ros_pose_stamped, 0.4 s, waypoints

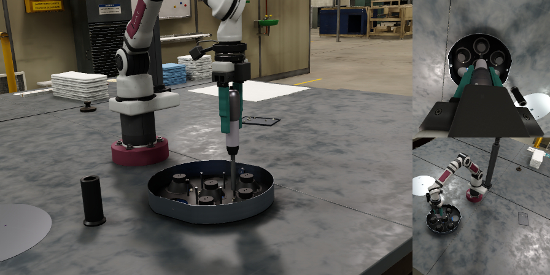R 460 -58 185, 0 -1 -100, 21 -98 1, 35. Camera 1169 -741 435, -73 63 -27, 66 75 -5
pose: {position: {x: 0.4597, y: -0.0578, z: 0.1852}, orientation: {x: 0.995, y: 0.103, z: -0.002, w: 0.004}}
gripper: {position: 0.0353}

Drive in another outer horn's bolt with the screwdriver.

pose: {position: {x: 0.4602, y: -0.0580, z: 0.1836}, orientation: {x: 0.995, y: 0.103, z: -0.002, w: 0.004}}
gripper: {position: 0.0000}
